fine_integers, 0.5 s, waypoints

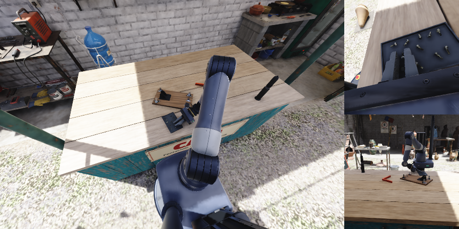R 381 -19 777, -11 88 -46, 99 13 0, 13. Base. Camera 9 130 1469, 54 -18 -82, -31 -95 0
38083,-1902,77734,-14307,-16282,-8737,1290,0,0,0

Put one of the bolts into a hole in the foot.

38085,-1883,77671,-14322,-16297,-8729,0,-22,28,0
